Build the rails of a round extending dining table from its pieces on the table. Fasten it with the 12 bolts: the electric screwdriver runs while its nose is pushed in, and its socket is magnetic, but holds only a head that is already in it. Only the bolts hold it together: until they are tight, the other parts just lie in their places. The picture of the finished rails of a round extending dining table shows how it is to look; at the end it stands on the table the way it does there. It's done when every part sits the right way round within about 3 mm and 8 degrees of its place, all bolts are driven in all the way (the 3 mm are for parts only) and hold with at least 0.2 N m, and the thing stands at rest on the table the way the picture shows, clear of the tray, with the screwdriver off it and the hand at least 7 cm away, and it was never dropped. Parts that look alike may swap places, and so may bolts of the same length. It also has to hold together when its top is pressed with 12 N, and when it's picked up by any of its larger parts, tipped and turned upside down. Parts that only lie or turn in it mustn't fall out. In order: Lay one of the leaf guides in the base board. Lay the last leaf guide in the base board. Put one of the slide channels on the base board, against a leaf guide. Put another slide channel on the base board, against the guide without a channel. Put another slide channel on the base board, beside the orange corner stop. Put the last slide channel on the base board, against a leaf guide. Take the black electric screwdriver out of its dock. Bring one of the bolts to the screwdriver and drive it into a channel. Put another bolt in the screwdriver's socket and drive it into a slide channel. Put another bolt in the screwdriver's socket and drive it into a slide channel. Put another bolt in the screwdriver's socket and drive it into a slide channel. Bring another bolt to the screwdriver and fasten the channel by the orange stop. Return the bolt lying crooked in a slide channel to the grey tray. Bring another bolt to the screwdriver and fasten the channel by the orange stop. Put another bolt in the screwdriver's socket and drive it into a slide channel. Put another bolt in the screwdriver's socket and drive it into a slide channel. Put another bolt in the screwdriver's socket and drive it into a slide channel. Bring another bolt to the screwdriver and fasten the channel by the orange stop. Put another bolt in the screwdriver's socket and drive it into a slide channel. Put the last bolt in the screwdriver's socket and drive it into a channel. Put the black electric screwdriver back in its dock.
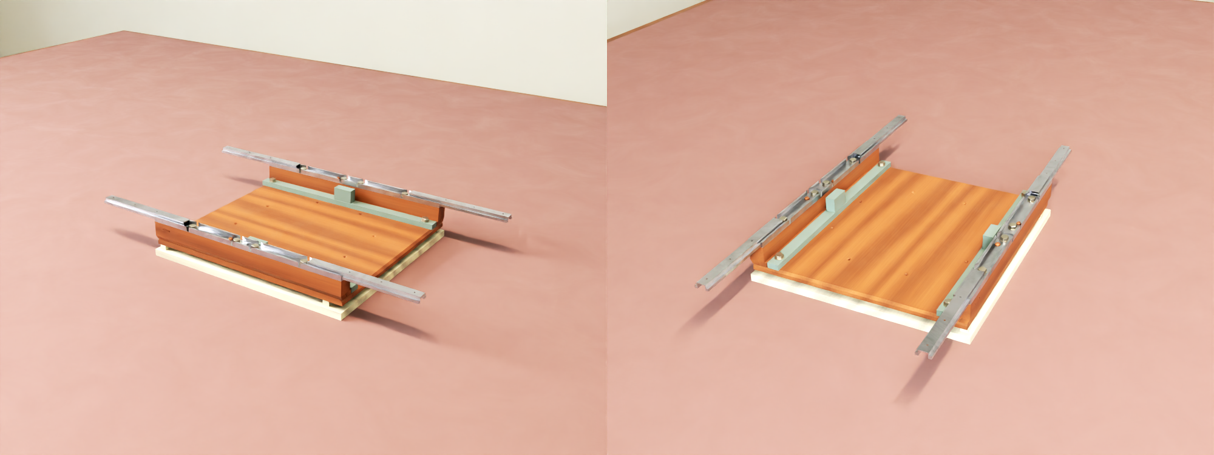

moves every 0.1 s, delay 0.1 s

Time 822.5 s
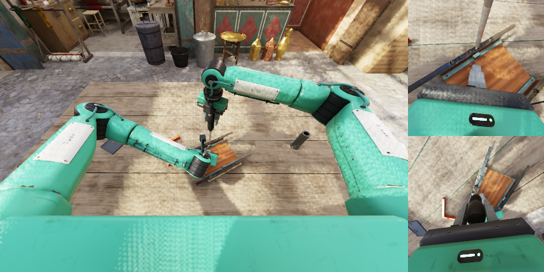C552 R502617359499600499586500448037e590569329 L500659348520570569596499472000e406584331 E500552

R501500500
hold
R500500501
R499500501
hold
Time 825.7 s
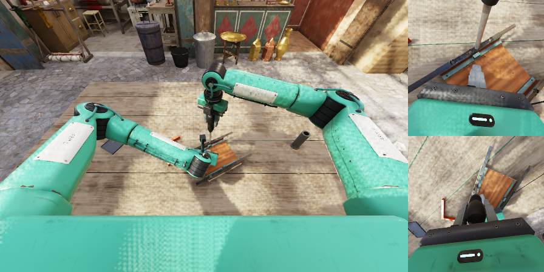C552 R502619360499600499586500448037e589573329 L500658348520570569596499472000e406584331 E500552

hold
hold
hold
hold
R500504499
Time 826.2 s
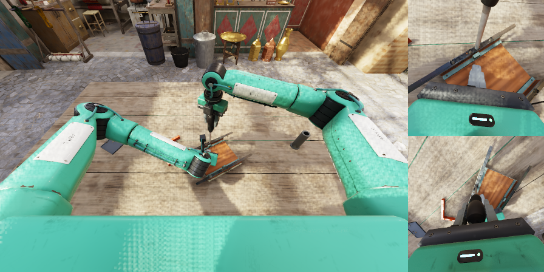C552 R502619360499600498586500448037e589573329 L500658348520570569596499472000e406584331 E500552

hold
hold
hold
hold
hold
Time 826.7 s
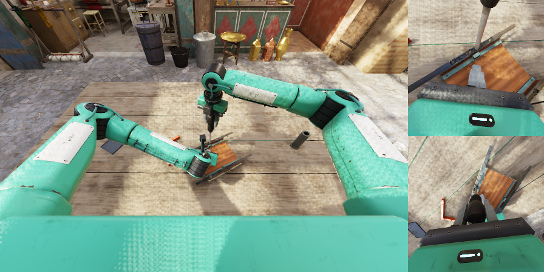C552 R502619360499600498586500448037e589573329 L500658348520570569596499472000e406584331 E500552

R500504500
hold
hold
hold
R500504499
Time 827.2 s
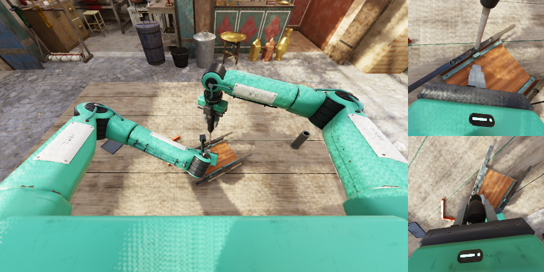C552 R502620360499600498586500448037e589574329 L500658348520570569596499472000e406584331 E500552

hold
hold
hold
hold
hold
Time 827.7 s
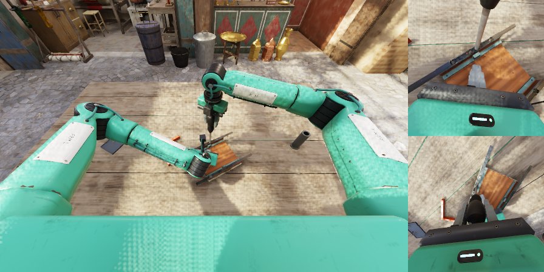C552 R502620360499600498586500448037e589574329 L500658348520570569596499472000e406584331 E500552

R500504499
hold
hold
hold
R500504500
